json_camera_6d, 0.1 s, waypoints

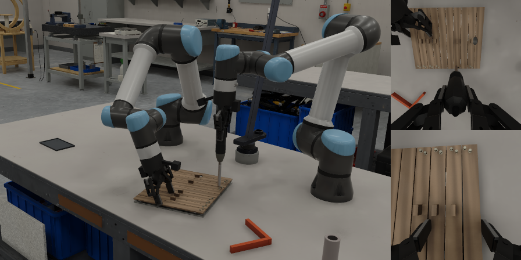R -103 223 1550, 31 93 21, -38 32 -87, 85. L 93 8 1578, -5 96 29, 38 -25 89, 35. Camera 698, 3 -96 -29
{"right": {"position": [-0.103, 0.223, 1.550], "rotation": [0.870, -0.192, -0.454, -0.382, 0.320, -0.867], "gripper": 0.085}, "left": {"position": [0.093, 0.008, 1.578], "rotation": [-0.922, -0.150, 0.356, 0.384, -0.248, 0.889], "gripper": 0.035}}

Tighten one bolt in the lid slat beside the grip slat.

{"right": {"position": [-0.103, 0.226, 1.550], "rotation": [0.871, -0.193, -0.452, -0.382, 0.313, -0.870], "gripper": 0.085}, "left": {"position": [0.093, 0.012, 1.580], "rotation": [-0.925, -0.144, 0.353, 0.379, -0.249, 0.891], "gripper": 0.025}}
